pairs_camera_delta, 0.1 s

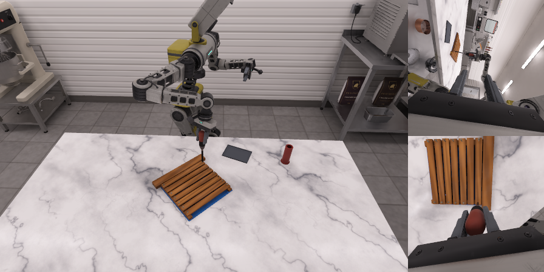R -12 19 1202, -12 85 52, -79 -40 47, 32. L 268 -387 1592, -32 62 -72, -1 -76 -65, 40. Base. Camera 987, -1 -76 -65

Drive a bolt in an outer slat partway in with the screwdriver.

R: position x=+0 y=+1 z=+1 rotation rx=-0.1 ry=+0.0 rz=-0.1 grip=-32 | L: position x=+0 y=+0 z=+0 | base forward=+0 left=+0 turn_left=+0.0
